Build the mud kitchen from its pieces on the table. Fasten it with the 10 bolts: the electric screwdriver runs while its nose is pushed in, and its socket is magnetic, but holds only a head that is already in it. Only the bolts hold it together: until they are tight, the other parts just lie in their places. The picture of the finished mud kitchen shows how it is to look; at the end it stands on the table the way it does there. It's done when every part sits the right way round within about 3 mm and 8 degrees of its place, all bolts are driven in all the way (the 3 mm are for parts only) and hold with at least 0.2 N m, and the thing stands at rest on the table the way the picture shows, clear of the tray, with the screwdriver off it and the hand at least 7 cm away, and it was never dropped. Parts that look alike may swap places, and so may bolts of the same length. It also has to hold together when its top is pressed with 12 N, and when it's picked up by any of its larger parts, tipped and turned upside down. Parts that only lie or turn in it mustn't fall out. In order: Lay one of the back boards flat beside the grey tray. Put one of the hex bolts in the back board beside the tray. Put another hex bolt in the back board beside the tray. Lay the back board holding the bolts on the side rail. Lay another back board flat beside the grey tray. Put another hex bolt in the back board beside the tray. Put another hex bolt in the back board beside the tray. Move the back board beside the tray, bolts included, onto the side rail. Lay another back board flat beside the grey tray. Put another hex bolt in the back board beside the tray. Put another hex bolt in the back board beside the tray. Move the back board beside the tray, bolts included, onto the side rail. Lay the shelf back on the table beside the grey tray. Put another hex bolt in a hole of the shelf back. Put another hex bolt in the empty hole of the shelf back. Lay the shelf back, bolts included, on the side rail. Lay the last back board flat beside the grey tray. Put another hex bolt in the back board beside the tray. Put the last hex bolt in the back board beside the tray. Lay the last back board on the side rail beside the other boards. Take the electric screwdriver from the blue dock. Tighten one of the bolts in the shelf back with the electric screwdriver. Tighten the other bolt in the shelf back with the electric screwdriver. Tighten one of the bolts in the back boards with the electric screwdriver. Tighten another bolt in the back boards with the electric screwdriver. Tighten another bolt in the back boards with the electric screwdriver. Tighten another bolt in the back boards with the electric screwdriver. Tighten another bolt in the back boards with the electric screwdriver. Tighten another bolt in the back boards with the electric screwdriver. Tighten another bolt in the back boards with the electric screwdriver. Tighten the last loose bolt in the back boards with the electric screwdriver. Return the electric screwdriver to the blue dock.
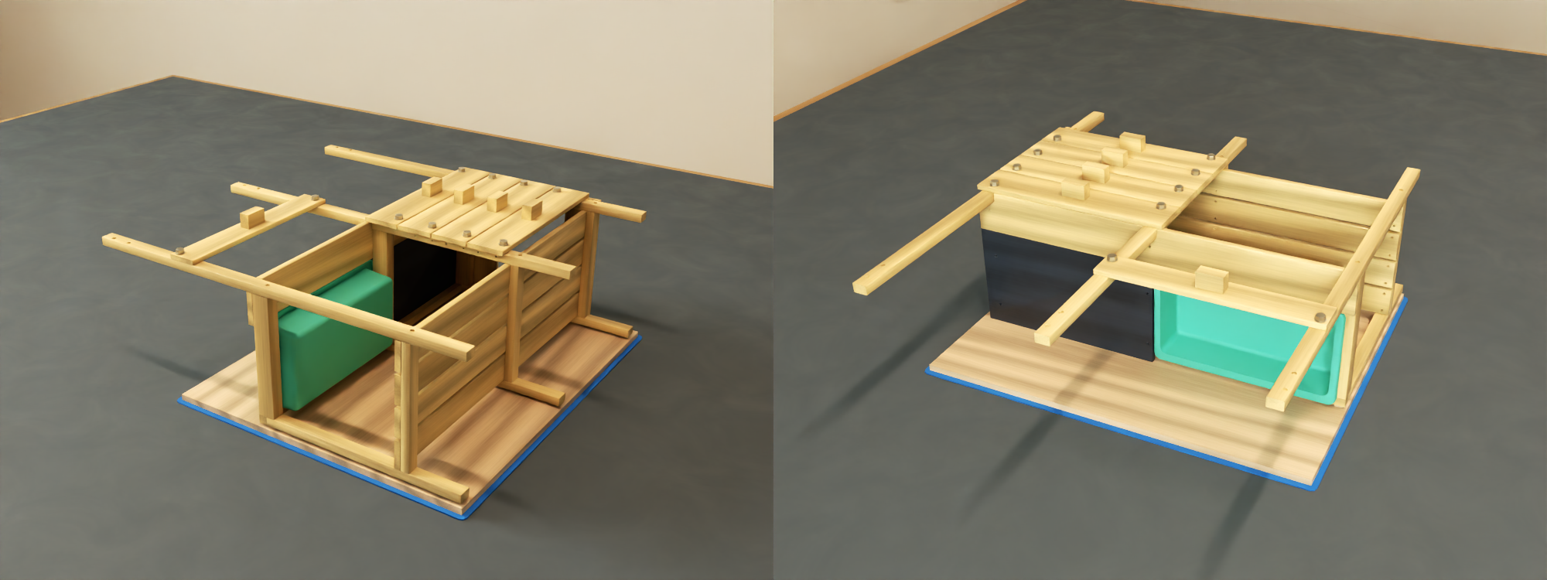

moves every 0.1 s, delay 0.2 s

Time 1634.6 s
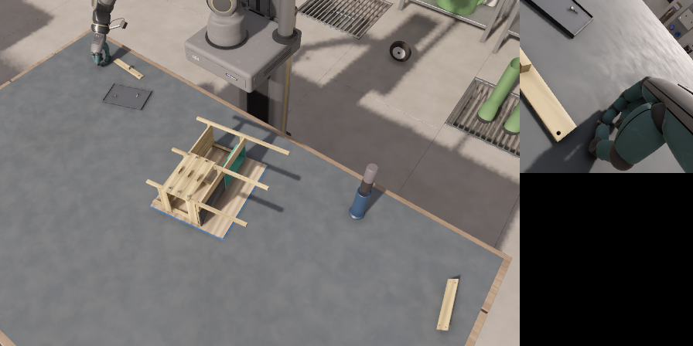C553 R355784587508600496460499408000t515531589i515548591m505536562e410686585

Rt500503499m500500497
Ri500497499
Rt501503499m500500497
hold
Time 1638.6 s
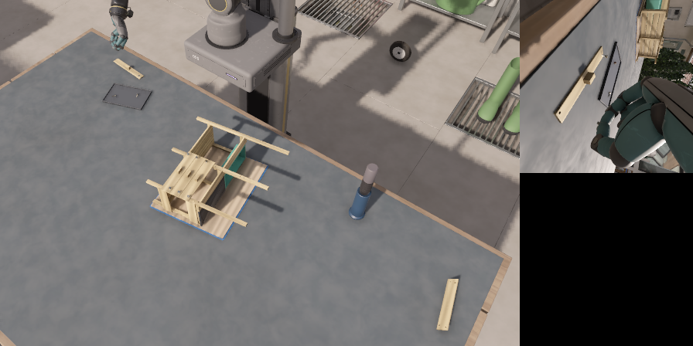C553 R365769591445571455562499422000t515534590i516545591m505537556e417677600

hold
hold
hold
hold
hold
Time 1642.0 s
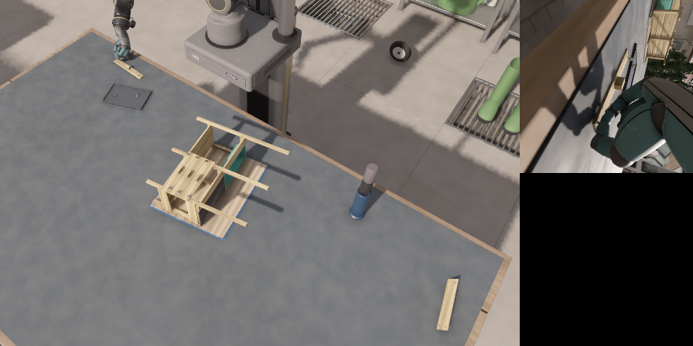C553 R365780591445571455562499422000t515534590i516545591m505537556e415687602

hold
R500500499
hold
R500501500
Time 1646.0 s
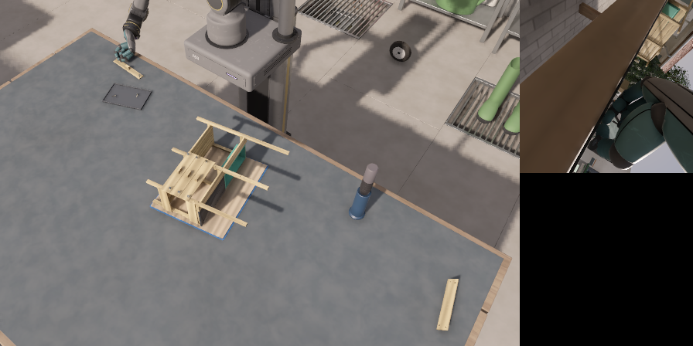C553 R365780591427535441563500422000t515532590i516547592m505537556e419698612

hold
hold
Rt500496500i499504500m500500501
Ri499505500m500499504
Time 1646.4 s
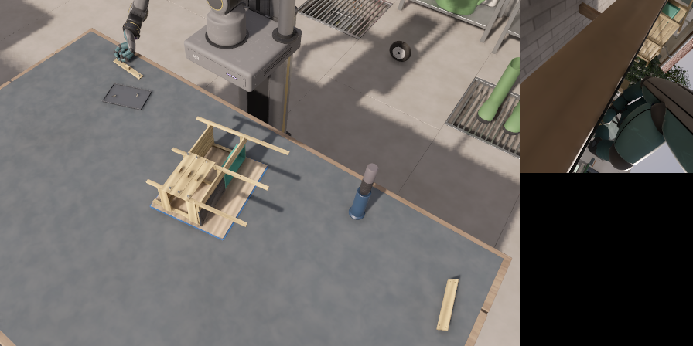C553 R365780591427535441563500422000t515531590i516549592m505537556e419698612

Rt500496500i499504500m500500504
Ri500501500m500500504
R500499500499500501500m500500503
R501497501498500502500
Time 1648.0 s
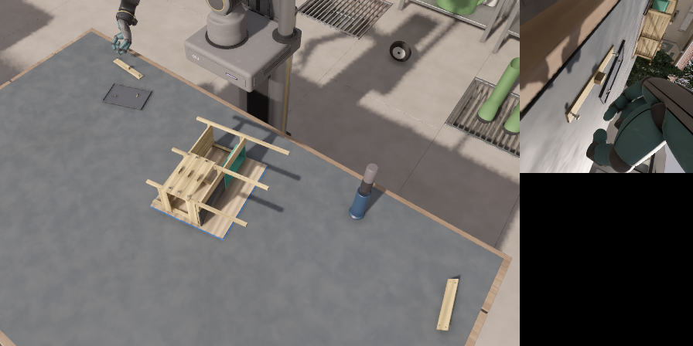C553 R365772591437558449562499422006t515526590i515553592m506536563e418682606

hold
hold
hold
hold
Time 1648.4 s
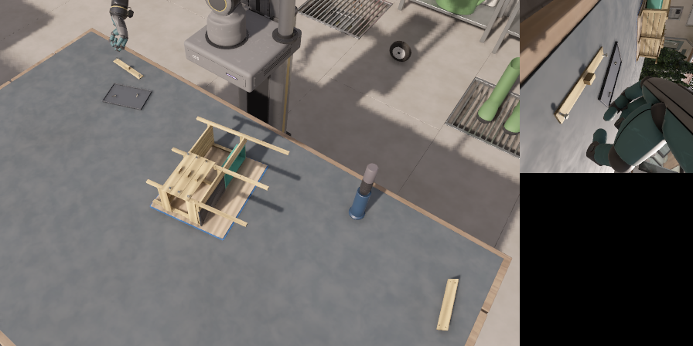C553 R365769591445571456562500422006t515526590i515553592m506536563e417677600

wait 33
Rt500499500i500501500
R499498498502499498500
R499497496504498495500t500498500i500502500
R498494493507496491500
R498493490509495489500t499497500i499503500
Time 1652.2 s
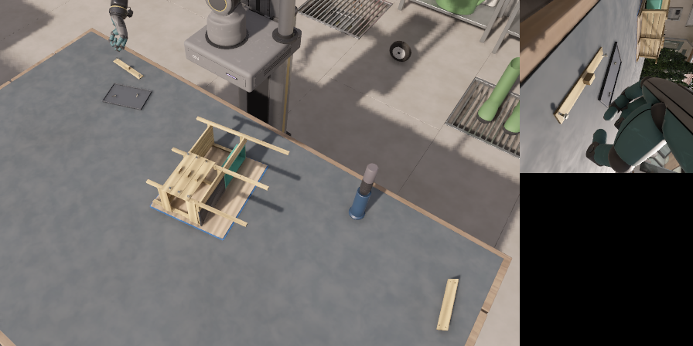C553 R365768591446572456563500422007t515525590i515554592m505537563e417677600

R497492488511495487500
R498491487512495486500t499497501i499503500
R498490487512495486500
R499489486512495486500t500497500i500502500
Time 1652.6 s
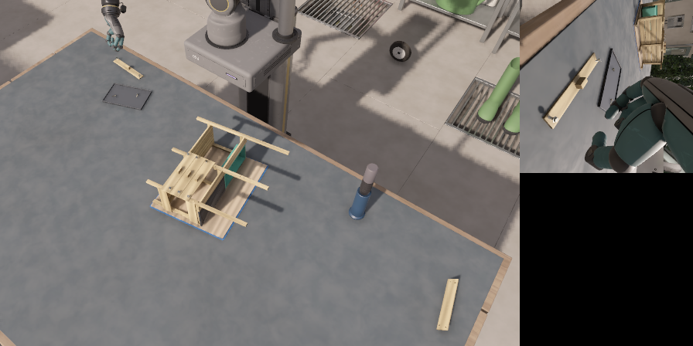C553 R365766587459583463567500426011t514523590i514557592m505537563e416675594

R501489485513495486500
R502489484513495487500i500501500
R503490483514495487500
R503490482514495487500
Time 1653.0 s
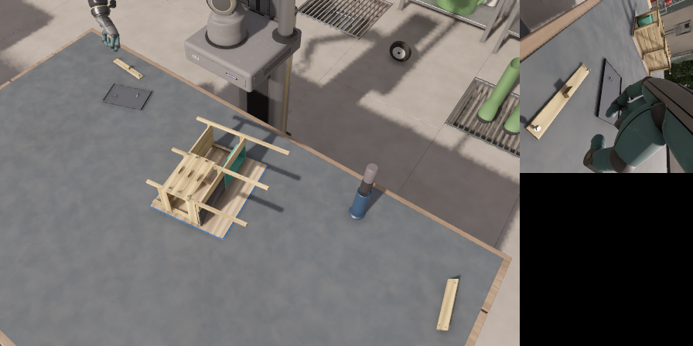C553 R365763583477594475572499430015t514520590i514559592m505537563e414674585

R504490482513495487500
R504490484512496489500
R504492488510497491500
R503495492507498494500
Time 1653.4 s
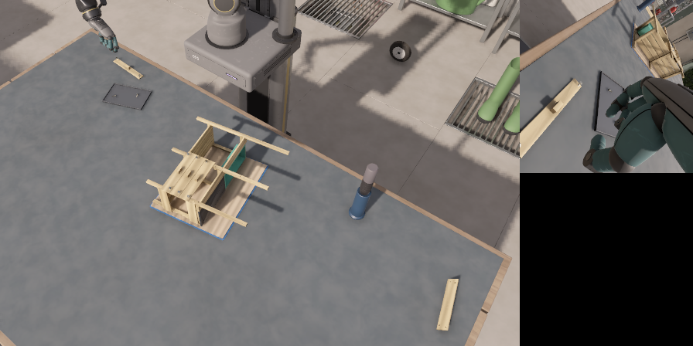C553 R367760577493599491576500435016t514520590i514559592m505537563e414674576

R501497496504499496500
R500499498
hold
hold
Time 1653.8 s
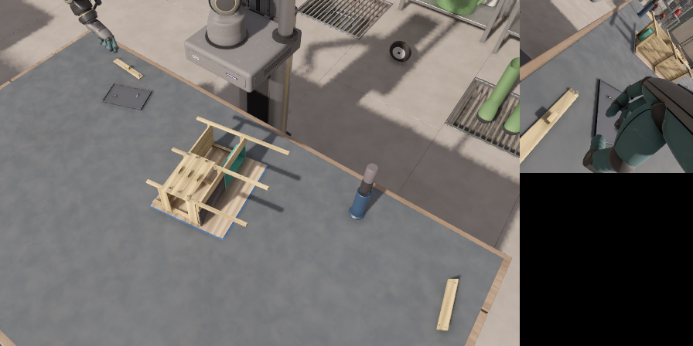C553 R368758574501600500577500437016t514520590i514559592m505537563e413674572

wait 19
R502503501
R504509502
R509519504e499503505
R513529506
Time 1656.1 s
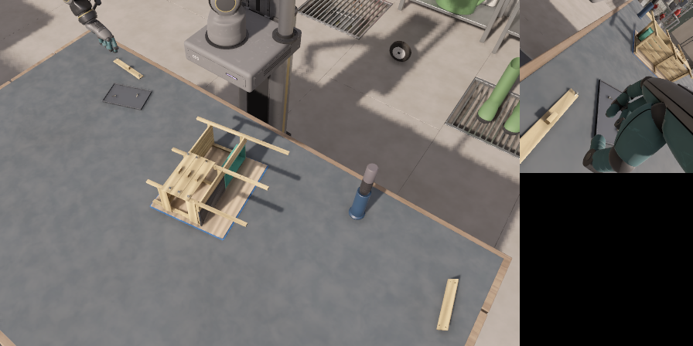C553 R368758574501600500577499437016t514520590i514559592m505537563e413675572

R517534507
R519536506
R517533505
R513528504
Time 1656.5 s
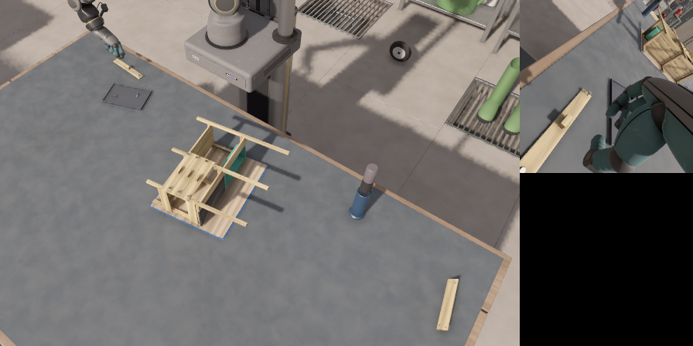C553 R372766576501600500577499437016t514520590i514559592m505537563e412677573

R508522503
R503516502
R500511501
R499508500
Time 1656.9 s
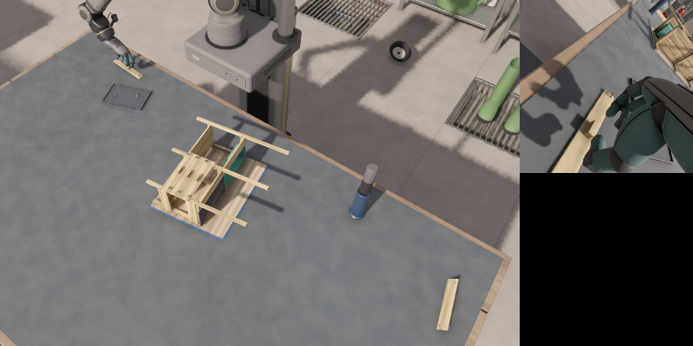C553 R378778578501600500577499437016t514520590i514559592m505537563e411680574

R500506500
R500504500
R500502499
hold
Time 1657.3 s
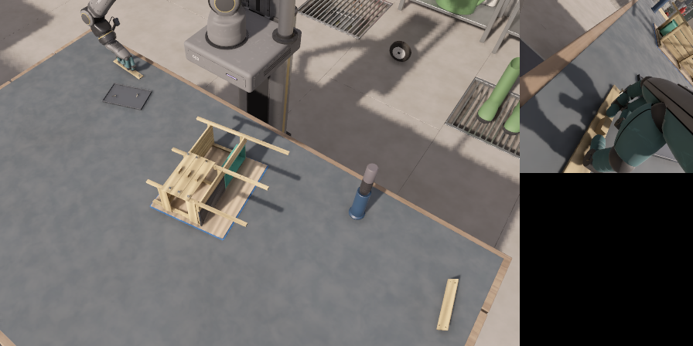C553 R378782579501600500577499437016t514520590i514559592m505537563e410683574

hold
Ri500501500
hold
hold
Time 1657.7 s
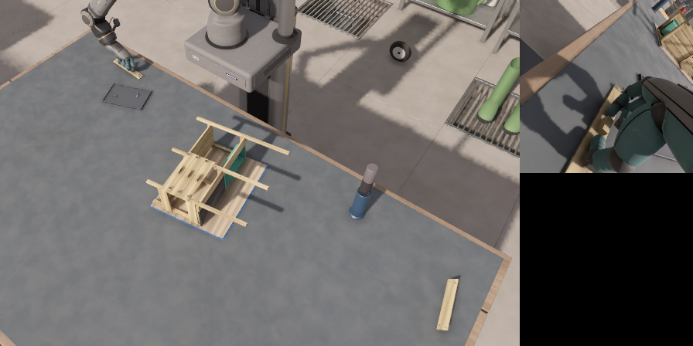C553 R378783579501600500577499437016t514520590i514559591m505537563e410683574

hold
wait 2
Ri499501501
hold
Rt500501500
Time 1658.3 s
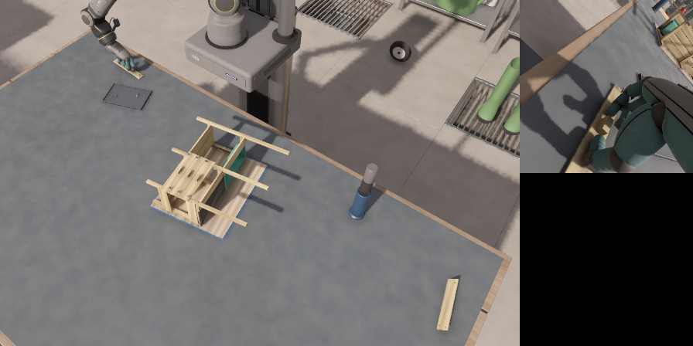C553 R378783579501600500577499437016t514520590i514559591m505537563e410683574

Rt500503500i500498500m500500499
Rt501504499i501496499m500500497
Rt501505499i501495499
Rt501505499i501495499m500500497
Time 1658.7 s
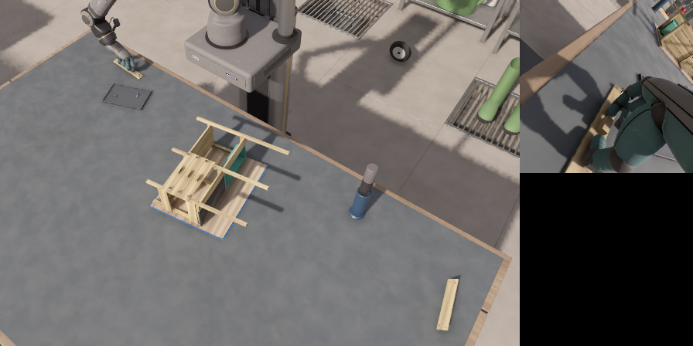C553 R378783579501600500577499437015t514520590i514559591m505537562e410683574

Rm500500497
hold
Rt500502499i500498499m500500497
hold
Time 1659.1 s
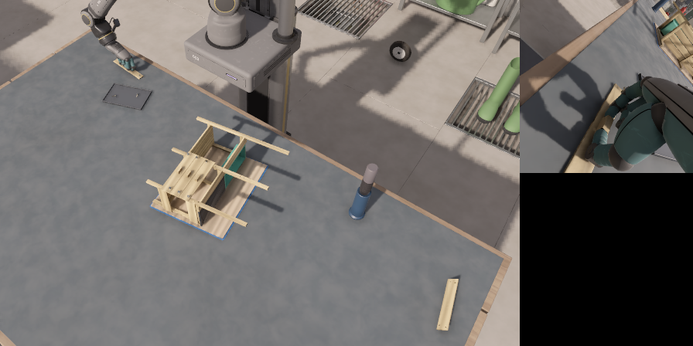C553 R378783579501600500577499437007t515525589i515554590m506537559e410683574

Rt500503499i500496499m500500497
Rt500504499
Rm500500498
Ri501496499m500501498
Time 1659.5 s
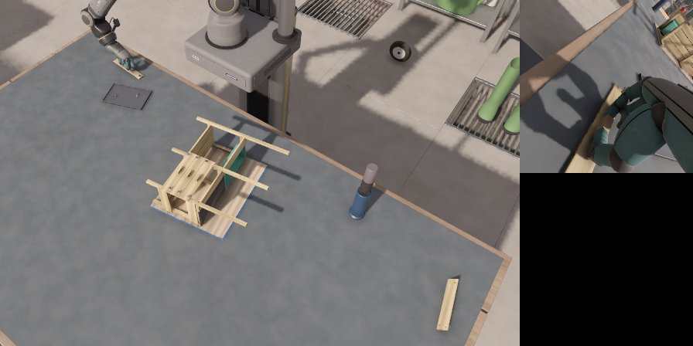C553 R378783579501600500577499437006t515526589i515553590m506537555e410683574

hold
hold
Rt500505499
hold
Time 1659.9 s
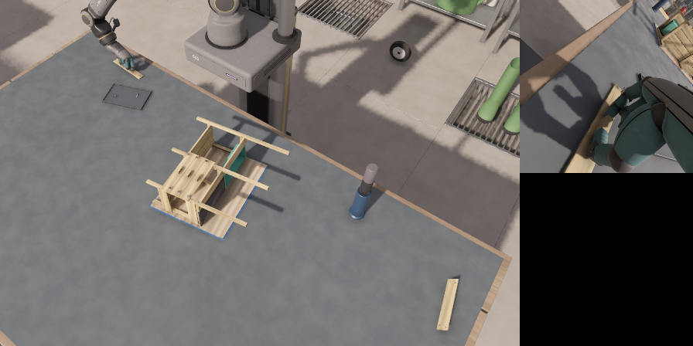C553 R378783579501600500577499437006t515526590i515553591m506537553e410683574

hold
Ri500495498
hold
Rt501504498
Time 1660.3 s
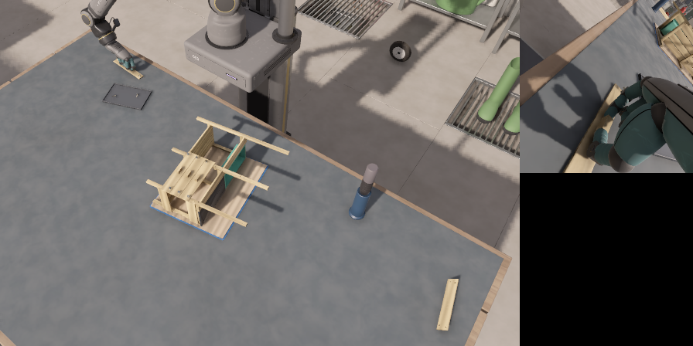C553 R378783579501600500577499437006t515527590i515553591m506538553e410683574

hold
hold
R500499500
R500497500
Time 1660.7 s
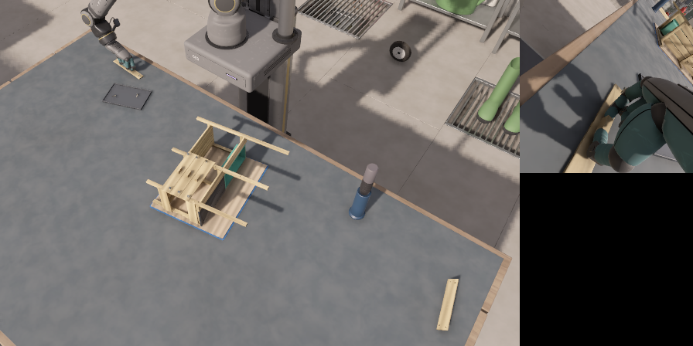C553 R378783579501600500577499437006t515526590i515553591m506538553e410683574

R500494499
R500492499
R500490499
R500489499
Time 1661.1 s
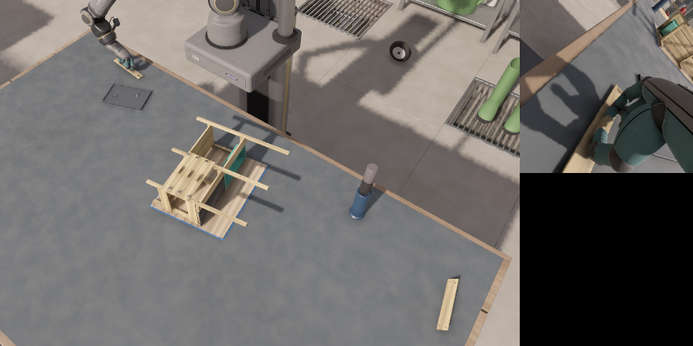C553 R378782579501600500577499437006t515526590i515553591m506538553e410683574

R501489496500501500500
R501489491500503500500
R503489486500504500500
R504488483499505500500
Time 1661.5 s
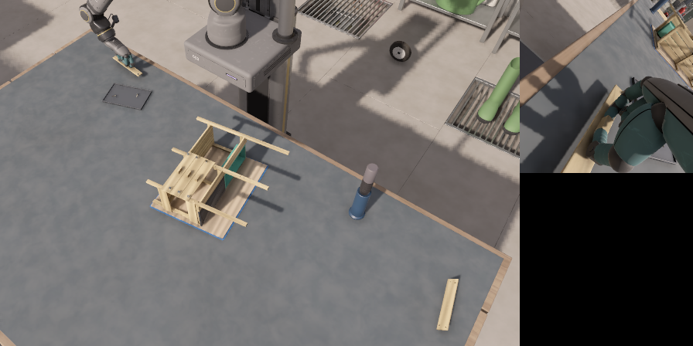C553 R378778578501600500577500436006t515526590i515553591m506538553e411680573

R505489481499506500500
R506491479500506500500
R506493478500506499500
R507495477500506499500
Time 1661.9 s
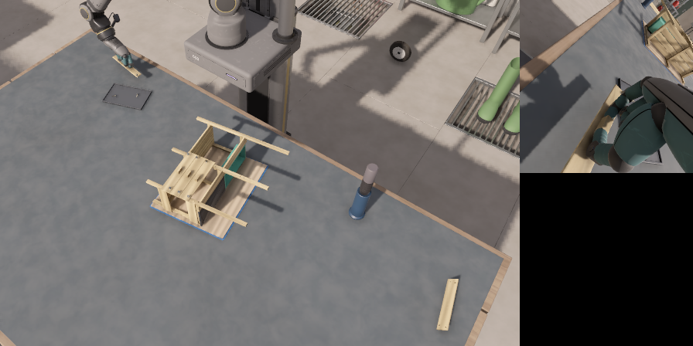C553 R379774573500600499573499432006t515526590i515553591m506538553e413675571

R507496478499506500500
R507497477499506500500e506489496
R506497478500507500500t500505498
R506498478500507500500
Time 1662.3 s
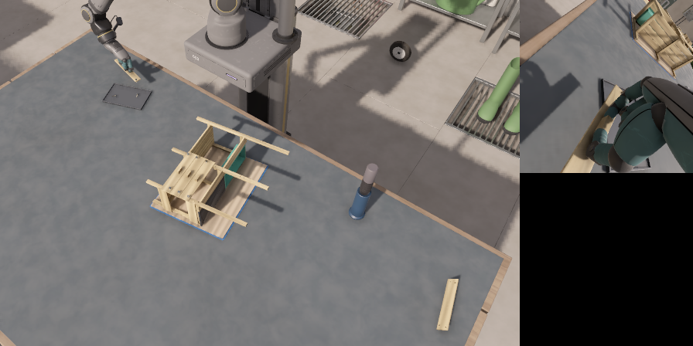C553 R382772565501600499568499426006t515526590i515553591m506538553e416671568

R507499478500506500500
R507499477499506500500
R508499477500506500500
R508499477500507500500i501495498
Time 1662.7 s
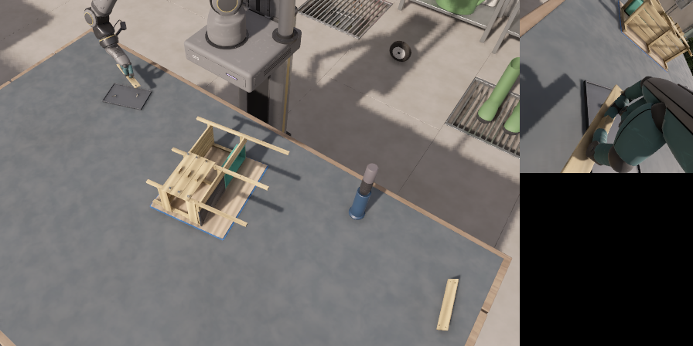C553 R384771558500600499562499421006t515526590i515552591m506538553e418667566

R508499478500507500500
R508499478499507500500
R508499478499506500500
R508500478500506500500
